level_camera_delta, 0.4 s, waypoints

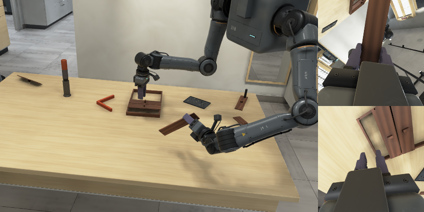R -52 764 1504, 0 100 0, 33 1 94, 26. L 178 700 1160, -41 4 91, -65 -71 -26, 47. Base. Camera 893, 3 48 88, 100 -6 0

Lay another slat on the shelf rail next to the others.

R500500500 L499486481505498501490
